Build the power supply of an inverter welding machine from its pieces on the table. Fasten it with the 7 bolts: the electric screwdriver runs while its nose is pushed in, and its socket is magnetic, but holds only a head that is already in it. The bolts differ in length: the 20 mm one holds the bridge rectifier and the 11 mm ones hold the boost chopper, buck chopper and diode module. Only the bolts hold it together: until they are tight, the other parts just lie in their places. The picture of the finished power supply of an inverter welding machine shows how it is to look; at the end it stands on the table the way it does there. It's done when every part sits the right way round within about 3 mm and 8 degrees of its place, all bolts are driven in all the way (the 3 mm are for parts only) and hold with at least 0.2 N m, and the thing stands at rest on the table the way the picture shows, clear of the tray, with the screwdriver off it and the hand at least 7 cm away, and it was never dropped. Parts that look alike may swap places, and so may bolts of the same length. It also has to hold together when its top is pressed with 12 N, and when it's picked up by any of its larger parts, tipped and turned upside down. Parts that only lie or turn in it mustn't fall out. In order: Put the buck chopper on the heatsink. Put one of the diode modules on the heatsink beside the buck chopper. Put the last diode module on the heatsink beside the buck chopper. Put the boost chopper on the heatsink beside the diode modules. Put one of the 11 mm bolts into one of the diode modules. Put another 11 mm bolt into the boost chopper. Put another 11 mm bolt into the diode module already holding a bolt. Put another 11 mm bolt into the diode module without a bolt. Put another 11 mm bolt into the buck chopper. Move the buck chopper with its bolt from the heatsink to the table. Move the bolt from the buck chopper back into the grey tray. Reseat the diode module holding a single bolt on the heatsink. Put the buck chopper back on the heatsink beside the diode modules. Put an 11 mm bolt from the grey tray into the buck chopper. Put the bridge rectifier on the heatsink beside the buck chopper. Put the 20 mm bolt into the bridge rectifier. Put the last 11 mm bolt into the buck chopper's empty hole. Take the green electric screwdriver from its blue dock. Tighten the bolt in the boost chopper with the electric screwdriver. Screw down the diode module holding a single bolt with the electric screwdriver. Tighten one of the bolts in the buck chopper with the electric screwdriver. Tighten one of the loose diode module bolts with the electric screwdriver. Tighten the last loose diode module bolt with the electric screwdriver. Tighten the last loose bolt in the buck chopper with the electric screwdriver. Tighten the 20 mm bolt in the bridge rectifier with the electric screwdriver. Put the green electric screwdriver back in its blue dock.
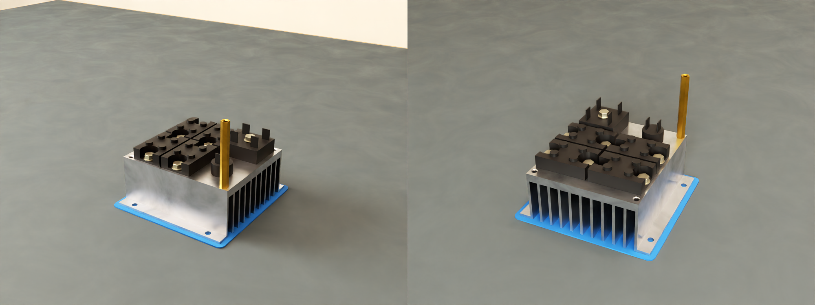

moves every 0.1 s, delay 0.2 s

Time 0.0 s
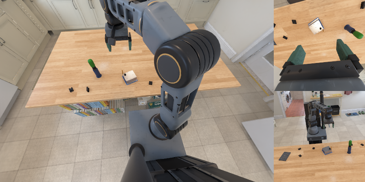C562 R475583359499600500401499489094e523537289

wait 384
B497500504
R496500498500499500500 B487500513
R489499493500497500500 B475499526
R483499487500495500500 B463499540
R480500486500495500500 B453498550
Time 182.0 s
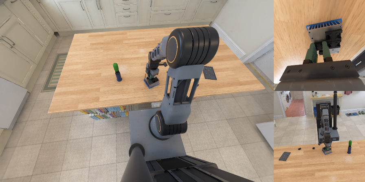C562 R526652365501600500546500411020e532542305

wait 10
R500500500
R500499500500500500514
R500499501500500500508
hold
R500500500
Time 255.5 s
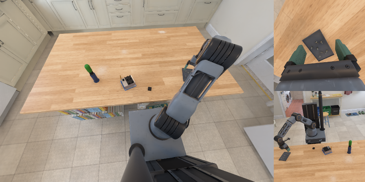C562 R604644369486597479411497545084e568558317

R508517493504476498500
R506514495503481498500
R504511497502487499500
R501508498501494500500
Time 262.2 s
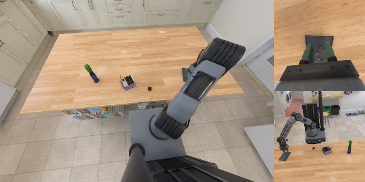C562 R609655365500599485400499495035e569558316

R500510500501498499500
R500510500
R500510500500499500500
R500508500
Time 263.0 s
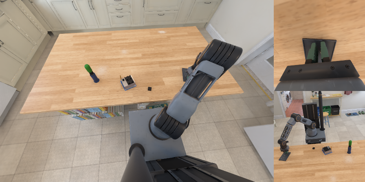C562 R610662365501599485400499492013e570560318

R500501500
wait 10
R500500500500500500488
hold
hold
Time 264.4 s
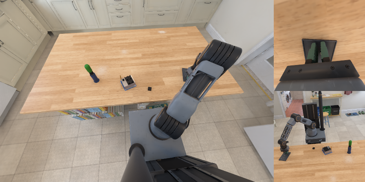C562 R610662365501599485400500492013e570560318

hold
hold
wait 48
R500497500
R499494500
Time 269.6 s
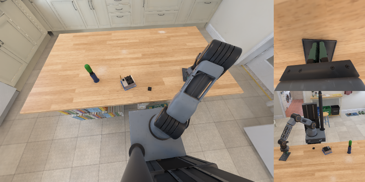C562 R610662365501599485400500492007e570560318

R495488500501503501500
R489483500502506503500
R480477499503510506500
R471473498504515510500
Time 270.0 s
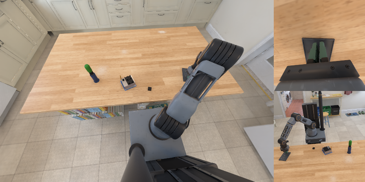C562 R608659365499599486400499495007e569559317

R462470498505520513500
R457469499505523516500
R453470500504523518500
R451473500503523520500
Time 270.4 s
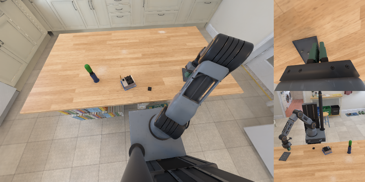C562 R595647364482598495403483518007e564551311

R449478499501523521500
R447483498498522523500
R445488498496520525500
R445493498493518526500
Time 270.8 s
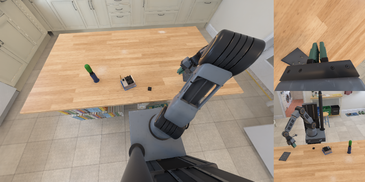C562 R574637364456589508423457547007e558544303

R443495497491517526500
R442497496489517526500
R441496496487516526500
R442496496485514526500
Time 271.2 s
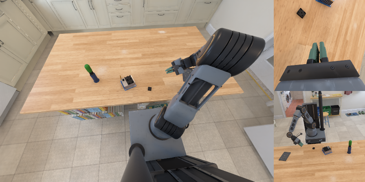C562 R550633363430569515457442569007e554542301

R443496496484512525500
R444498495483511524500
R443500494481510523500
R444503494480509522500
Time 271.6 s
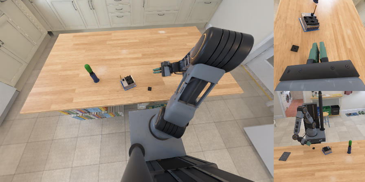C562 R525632361412544518493450587007e550543303

R445505495480508520500
R447507496480506518500
R453510497482505515500
R461514498485504512500
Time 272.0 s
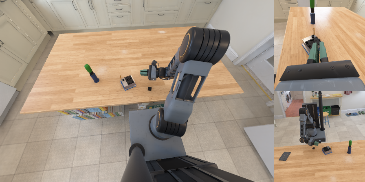C562 R502633359404521521516479596007e544546311

R472514498489502508500
R481513499493501505500
R491511500
R497510501
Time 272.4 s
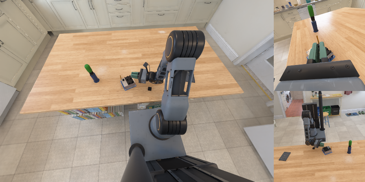C562 R487638358403510522522501598007e536552320

R500506501
R500504500
R500502500
hold
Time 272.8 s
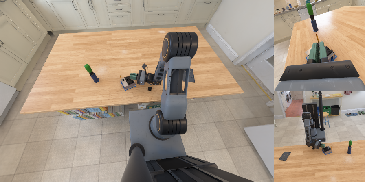C562 R485642358403510522522502597007e534555324

R500500501
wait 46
R500501500
R500503500
R500505500
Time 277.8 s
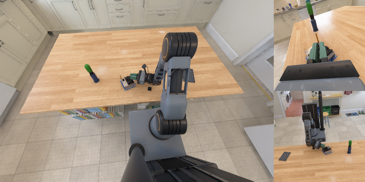C562 R485642359403510522522502597007e534556325

R500506500
R499507499
R500506499
R500504500
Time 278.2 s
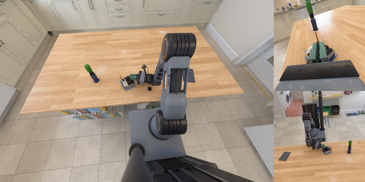C562 R485644359403510522522502597007e534557326

R500503500
R499503500
R500502500
R500501500
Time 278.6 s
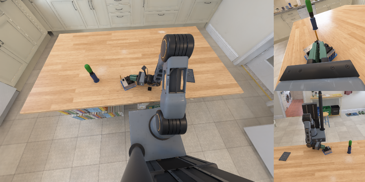C562 R485646359403510522522502597007e534559328

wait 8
R500500500500500500523
hold
hold
hold
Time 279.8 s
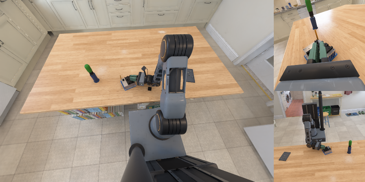C562 R485647359403510522522502597007e534559328

hold
hold
hold
hold
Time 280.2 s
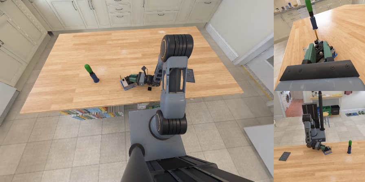C562 R485647359403510522522502597029e534559328

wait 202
R500499500
R500497500
R503493500
R508490501500500499500
R516488502501500498504
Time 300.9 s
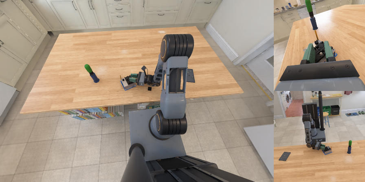C562 R485646359403510522522502597030e534559328

R524487503503500496500
R534487504504499494500
R543489505506498492500
R549492505507498490500
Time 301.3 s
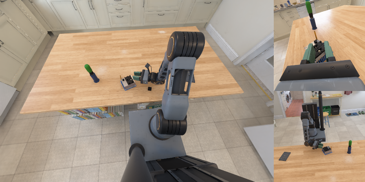C562 R493641359403513522522499597030e538554323

R551494504508498488500
R553496504508497486500
R554498504507496484500
R555500504506496483500
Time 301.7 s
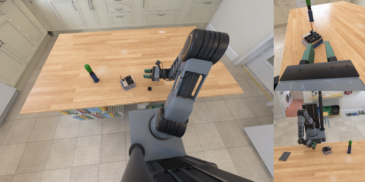C562 R514637361406526522518485597034e549549315

R555502504506495482500
R555504504505494481500
R556504506504494479500
R555503506504493479500
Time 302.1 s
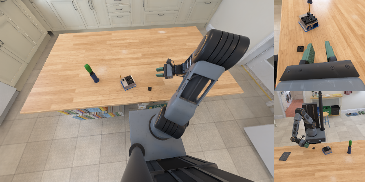C562 R538637363414547519506473596034e556547309

R556503506503493479500
R556504506502493478500
R556505506501492478500
R556507505500491478500
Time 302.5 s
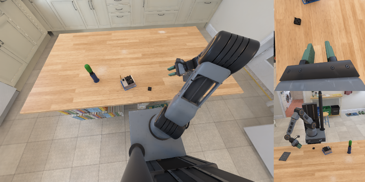C562 R561639365430570514488469594034e560547306

R556510505498492479500
R555513505497492479500
R553518504496491480500
R551521504496491481500
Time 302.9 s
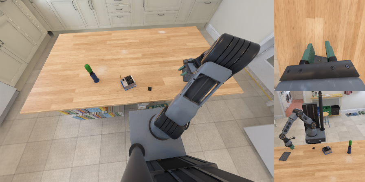C562 R585642367453588506469477592034e565550308

R547521504496492483500
R540519503496493486500
R530516503497495489500
R520513503498497493500
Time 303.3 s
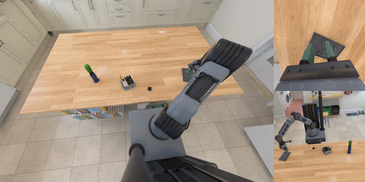C562 R606650368477597496454492588034e571557313

R509509502499498496500
R503506500
hold
hold
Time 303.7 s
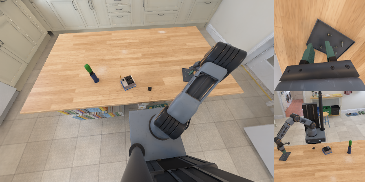C562 R613655369486599493450499586034e574562316

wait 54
R500500500500500500479
R500502500
R500504500500499500500
R500506500
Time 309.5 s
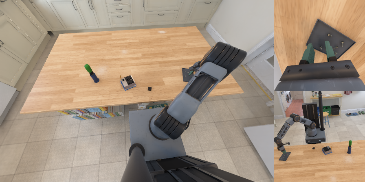C562 R613655368486599493450499586034e574562316

R499508500500498500500
R499510499
R499509499500499500500
R499508500500499500500
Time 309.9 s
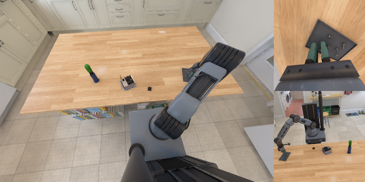C562 R613658368486599493448499585013e575563317

R499507500
R500505500
R500504500
hold
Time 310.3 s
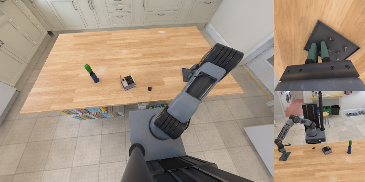C562 R613662368486599493447499585013e575564318

R500501500
hold
hold
hold
R500500500
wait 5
R500500500500500500487
hold
hold
hold
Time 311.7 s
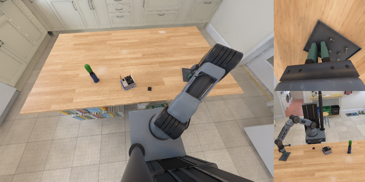C562 R613663368486599493447499585013e576565318

hold
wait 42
R500498500
R500495501
R497490501500500501500
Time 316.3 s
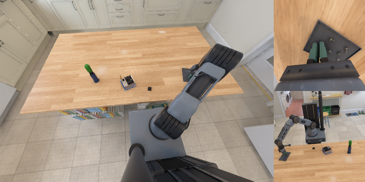C562 R613663368486599493447499585007e576565318

R492485500500501502500
R483479500500502504500
R474474501500503506500
R464472502500504509500
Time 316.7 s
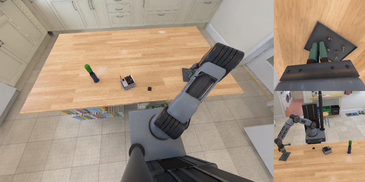C562 R612659368485599493447498585007e574563317

R457471501500505511500
R454471500500504512500
R452472500499504513500
R451475500498503514500
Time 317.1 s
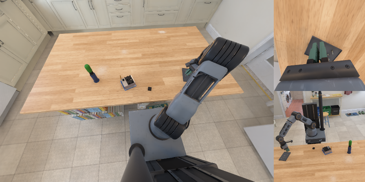C562 R597647369473596494453492588007e568555313

R450479500497502515500
R448486499496501516500
R446492498494500516500
R444496498493499516500
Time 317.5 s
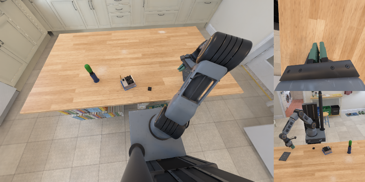C562 R577636369455589494459486590007e560549310

R444498499492498517500
R445499499491498517500
R444499498490497516500
R444498498490496515500
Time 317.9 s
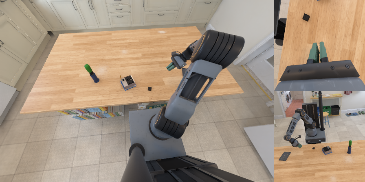C562 R553634368436576485461485591007e555549312

R444497498490496515500
R445498500489495515500
R444500500489494514500
R444503500489494514500
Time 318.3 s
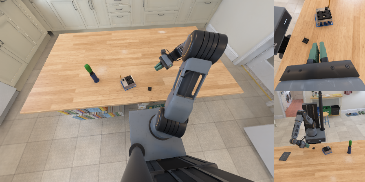C562 R529633367423557472459489591007e550552318

R445504499488494514500
R446506498488494513500
R446508498489494512500
R452509498490494510500
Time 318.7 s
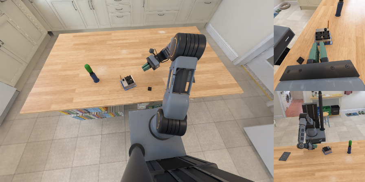C562 R506633367417534456452495588007e541558327

R460510499492494509500
R471512499494496507500
R480513500496498504500
R490511501498499502500
